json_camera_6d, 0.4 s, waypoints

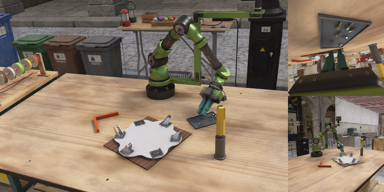R 275 77 1408, -52 84 -18, 68 27 -68, 14. Camera 783, -10 -89 -45
{"arm": {"position": [0.275, 0.077, 1.408], "rotation": [0.526, 0.473, 0.707, 0.677, 0.271, -0.685], "gripper": 0.014}}

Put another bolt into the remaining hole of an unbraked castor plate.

{"arm": {"position": [0.285, 0.084, 1.426], "rotation": [0.487, 0.473, 0.735, 0.729, 0.244, -0.640], "gripper": 0.014}}
